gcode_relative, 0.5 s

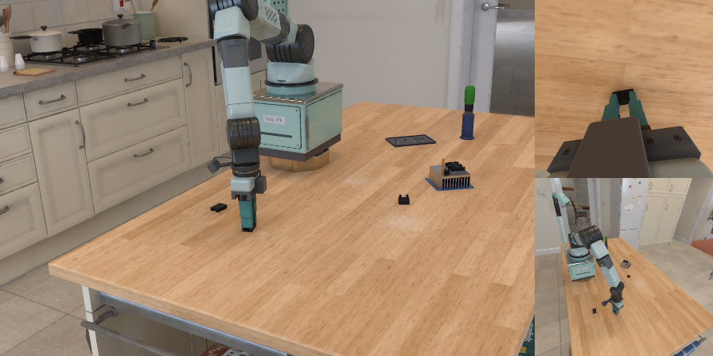R 142 -500 23, 0 1 -100, 29 -96 -1, 20. Camera 955 -1665 642, -51 79 -34, 85 53 -4

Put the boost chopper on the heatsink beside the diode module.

G91 G1 X6.6 Y5.9 Z38.2 A-0.1 B0.0 C-2.2 S16.3
